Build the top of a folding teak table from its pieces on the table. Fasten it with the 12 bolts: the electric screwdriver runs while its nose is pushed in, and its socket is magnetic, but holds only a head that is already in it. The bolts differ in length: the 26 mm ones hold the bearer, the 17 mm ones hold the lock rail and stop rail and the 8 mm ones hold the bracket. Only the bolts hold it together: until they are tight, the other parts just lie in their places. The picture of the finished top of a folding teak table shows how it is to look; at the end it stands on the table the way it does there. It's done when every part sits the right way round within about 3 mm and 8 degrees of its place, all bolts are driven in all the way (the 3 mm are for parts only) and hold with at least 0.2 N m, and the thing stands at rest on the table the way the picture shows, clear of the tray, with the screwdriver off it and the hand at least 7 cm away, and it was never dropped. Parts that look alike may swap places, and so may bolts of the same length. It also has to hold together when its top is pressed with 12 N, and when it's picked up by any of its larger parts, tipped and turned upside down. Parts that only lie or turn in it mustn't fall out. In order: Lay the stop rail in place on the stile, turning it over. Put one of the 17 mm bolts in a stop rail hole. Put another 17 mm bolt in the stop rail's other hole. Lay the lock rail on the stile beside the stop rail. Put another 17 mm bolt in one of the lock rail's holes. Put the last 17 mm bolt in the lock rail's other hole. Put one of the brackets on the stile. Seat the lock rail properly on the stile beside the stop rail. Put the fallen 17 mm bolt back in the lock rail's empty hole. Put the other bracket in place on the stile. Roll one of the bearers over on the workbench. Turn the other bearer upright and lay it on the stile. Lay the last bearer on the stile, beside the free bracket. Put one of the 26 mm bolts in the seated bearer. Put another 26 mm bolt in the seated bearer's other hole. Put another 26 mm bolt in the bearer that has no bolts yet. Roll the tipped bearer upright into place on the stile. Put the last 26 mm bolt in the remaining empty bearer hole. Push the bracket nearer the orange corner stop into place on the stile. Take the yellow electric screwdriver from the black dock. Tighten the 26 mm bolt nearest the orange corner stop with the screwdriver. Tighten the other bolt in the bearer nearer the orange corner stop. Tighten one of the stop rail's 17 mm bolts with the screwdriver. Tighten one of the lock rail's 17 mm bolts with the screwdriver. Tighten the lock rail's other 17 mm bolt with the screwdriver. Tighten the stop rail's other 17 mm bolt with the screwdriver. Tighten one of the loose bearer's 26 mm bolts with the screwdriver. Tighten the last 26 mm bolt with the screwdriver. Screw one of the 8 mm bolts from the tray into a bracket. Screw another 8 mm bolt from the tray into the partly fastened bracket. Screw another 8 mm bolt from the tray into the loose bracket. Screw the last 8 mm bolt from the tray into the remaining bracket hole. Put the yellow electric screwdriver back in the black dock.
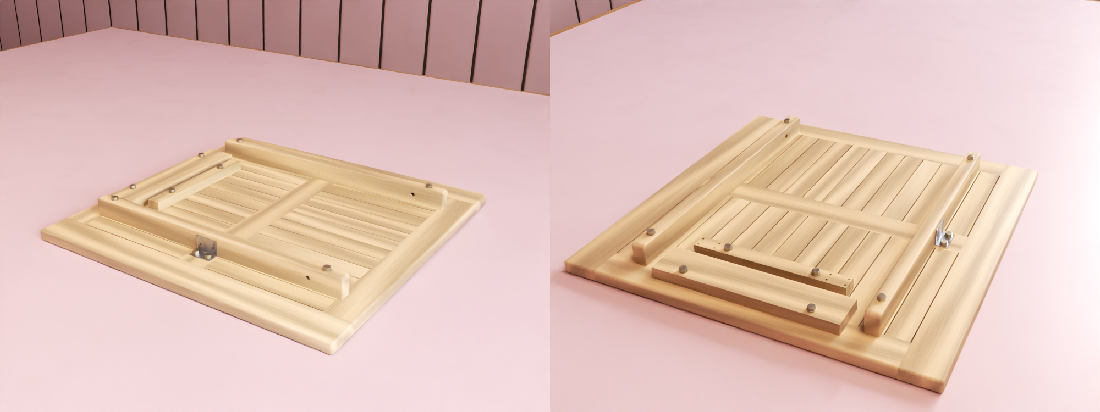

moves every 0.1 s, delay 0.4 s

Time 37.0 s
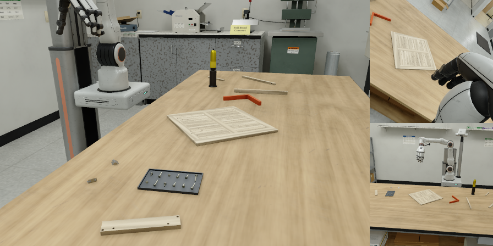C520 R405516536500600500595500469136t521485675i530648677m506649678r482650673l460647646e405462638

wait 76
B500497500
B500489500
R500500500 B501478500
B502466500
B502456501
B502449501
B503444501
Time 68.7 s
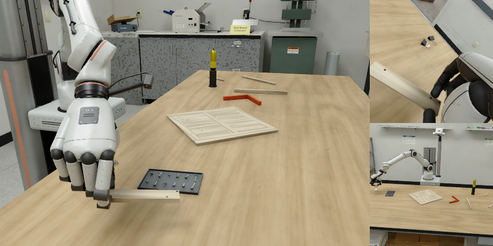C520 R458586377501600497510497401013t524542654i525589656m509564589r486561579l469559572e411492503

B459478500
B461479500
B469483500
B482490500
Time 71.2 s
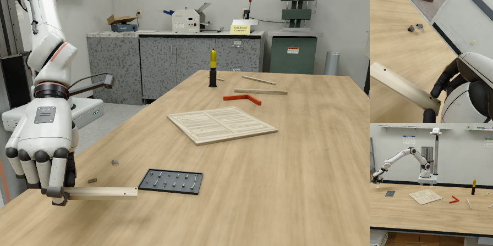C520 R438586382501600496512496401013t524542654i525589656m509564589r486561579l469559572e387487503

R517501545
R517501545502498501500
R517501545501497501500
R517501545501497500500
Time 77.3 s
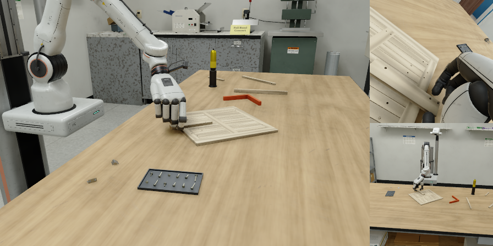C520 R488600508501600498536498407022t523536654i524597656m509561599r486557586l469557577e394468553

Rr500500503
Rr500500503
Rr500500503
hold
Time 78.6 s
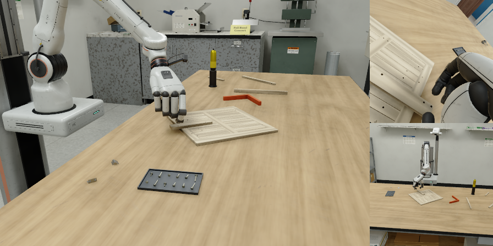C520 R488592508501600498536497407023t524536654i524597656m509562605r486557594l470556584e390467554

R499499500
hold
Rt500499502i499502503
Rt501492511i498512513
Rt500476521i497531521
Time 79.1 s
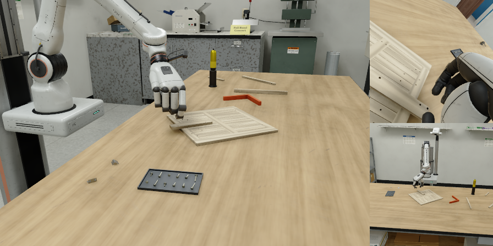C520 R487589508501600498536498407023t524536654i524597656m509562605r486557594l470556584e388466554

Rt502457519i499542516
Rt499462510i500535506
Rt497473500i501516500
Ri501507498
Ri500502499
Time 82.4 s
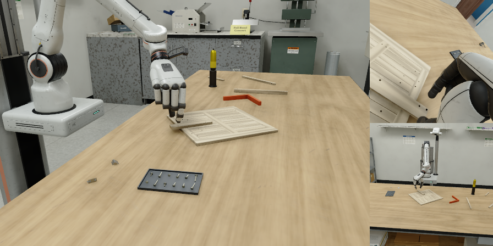C520 R488587508501600498536498407026t522534676i522599678m509562604r486557593l470555583e387466554

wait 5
R499500500
R499505500
R499510500
R499512500
R499511500
R499512500
R499511499
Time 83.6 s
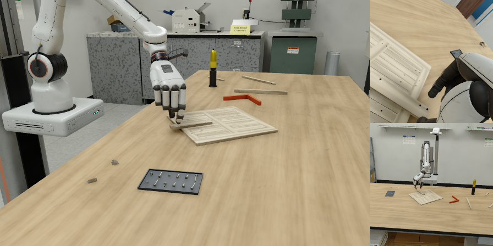C520 R488589508501600498536498407026t522533676i521600678m509561605r486557594l470556584e387466554

R499506500
hold
R499499500
hold
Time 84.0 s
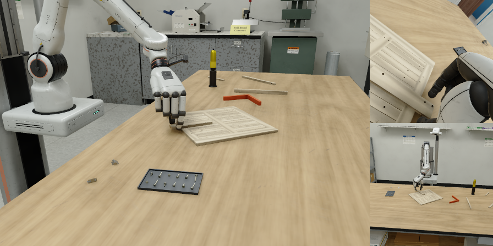C520 R488594508501600498536498407026t522533676i521600678m509561605r486557594l470556584e390467554

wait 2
R499500500
R499501500
R499502500
R499502499
R499502499
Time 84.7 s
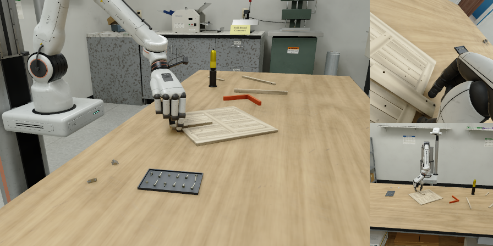C520 R488596508501600498536498407026t522533676i521600678m509561605r486557594l470556584e391467553

R499502500
R499501500
R499499500
hold
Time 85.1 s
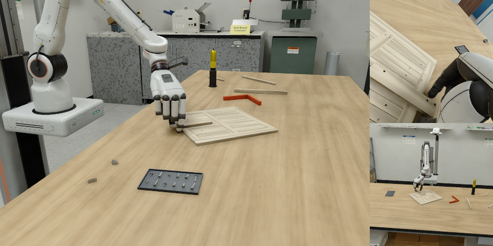C520 R488597508501600498536498407026t522533676i521600678m509561605r486557594l470556584e392468553

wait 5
R499500500
R499501500
hold
R499499500
Rt500500501
hold
hold
hold
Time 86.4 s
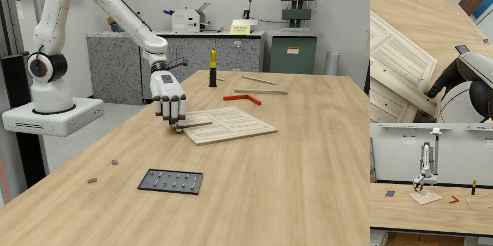C520 R488597508501600498536498407026t522534676i521600678m509561605r486557594l470556584e392468553

hold
Rt500500499
R499499499
R499497499t500505499i500498500
Rt500504500i500497500
hold
Rt500502500i500496500
Rt500503500
Ri500496500
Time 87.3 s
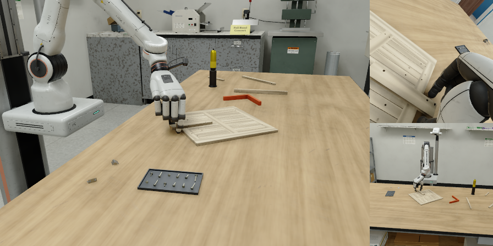C520 R488597508501600498536498407025t522535676i521600678m509561605r486557594l470556584e392468553

Rt500503500i500496500
Rt499503500
Ri500496500
Rt500503500i500496500
Rt500499500i499500500
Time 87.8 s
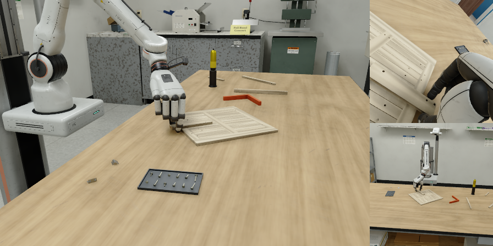C520 R488596508501600498536498407017t522540676i522595678m509561605r486557594l470556584e392467553

Rt500503499i500497499m500500498r500500498l500500499
Rm500500496r500500496l501500496
Rt500505499i500496499m500500495r500500496
Rm500500495r500500496l501501496
Rm500500496r500500496l500501497
Rm500500496r500501496l500501497
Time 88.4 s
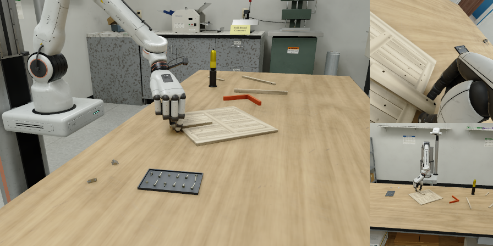C520 R488596508501600498536498407014t521542676i522592678m509562605r486557594l470556584e392467553

hold
Rr499502498
R500496500
R500492500
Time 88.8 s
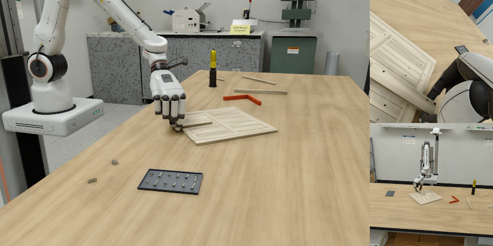C520 R488596508501600498536498407013t521543676i521591678m509562599r486557588l470557579e392468553

R500484500501500498500
R500476501502500495500
R500468501504500491500
R500464500505500488500
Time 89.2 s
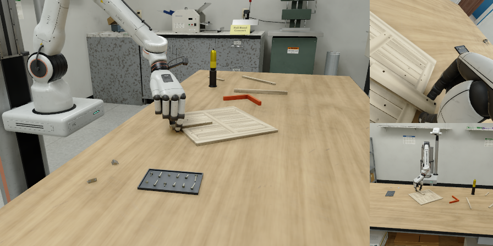C520 R488596508501600498536498407013t521543676i521591678m510562596r486558585l470557577e391467553

R501463500506500486500
R502462501506500485500
R503464501505500487500
R503469501504500491500
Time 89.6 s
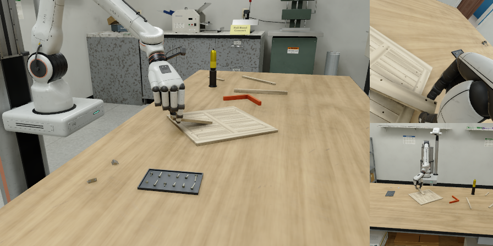C520 R489586508509600501536498407012t521543676i521591678m510562596r486559585l470557577e383465555

R505476501502500497500m499501499
R506483501499500503500
R507490503496500510500t500502500
R508495504494500514500
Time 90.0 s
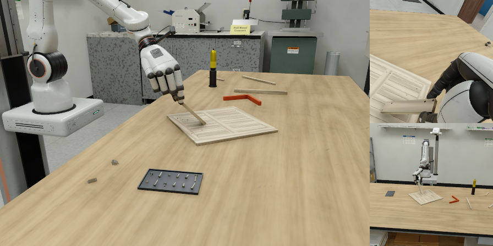C520 R491570509529595508535498406011t521544676i522590678m510562596r486559585l470557577e368462557

R508498503494499516500i500497500
R508498503494499517500
R508498503494500517500t500503499
R508498504493500517500i501496499
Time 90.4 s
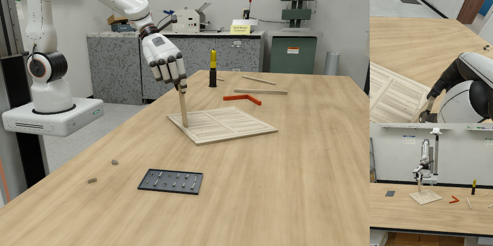C520 R493562510528596508535498406011t521545676i522590678m509563595r486559585l470557577e368462557

R507499503493500517500
R508499503493500517500
R508500503494500517500t500503500
R507500503494499517500
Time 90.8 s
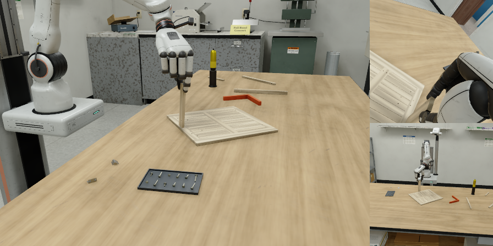C520 R495561511501600498536498407010t521545676i522590678m509563595r486559585l470557577e381464556

R506500503494499515500
R506500502494500513500
R504501501496500511500t501504499
R502501500497500508500
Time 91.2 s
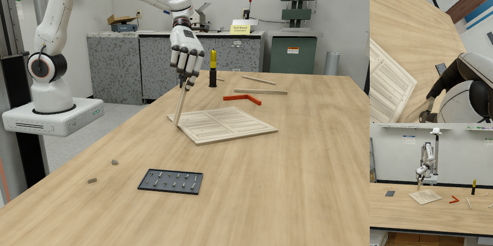C520 R498561512476596489536498407010t521545676i522589678m509563595r486559585l470557577e397470556

R500500500
Ri500496499
hold
hold
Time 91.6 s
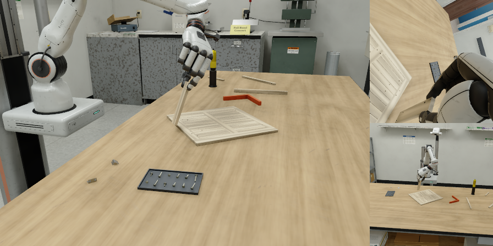C520 R500561513457589481537498407010t521545677i522589678m509563595r486559585l470557577e410477557

hold
hold
hold
hold
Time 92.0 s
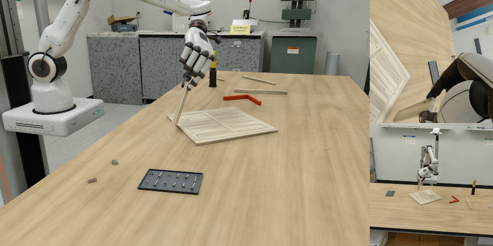C520 R500561513455587480537498407009t522545676i522589678m509563595r486559585l470557577e412478558

hold
hold
hold
hold
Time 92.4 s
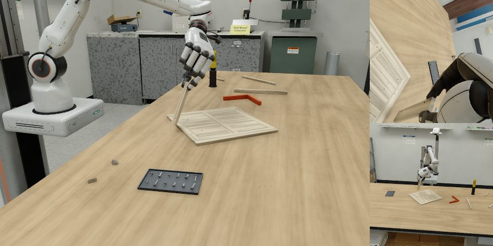C520 R500561513455587480537498407009t522545676i522589678m509563595r486559585l470557577e412478558

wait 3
R502500500
R505501501
R510502504
R514503506
R519506508
R522506509
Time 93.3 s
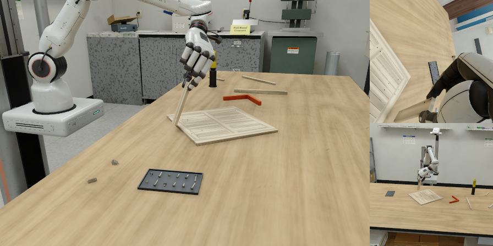C520 R500561513455587480537498407009t522545676i522589678m509563595r486559585l470557577e412478558

R523507508
R523507508
R523508509
R522508509501500498500
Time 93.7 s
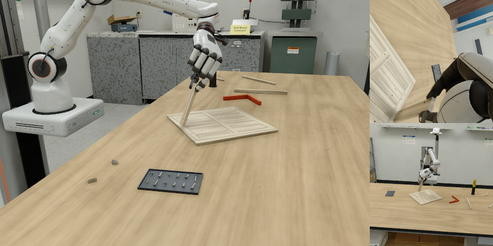C520 R507563515454587480537498407009t522545676i522589678m509563595r486559585l470557577e418483558

R521510508501500497500
R520511508501499496500
R519513508502499494500
R519513507503500492500
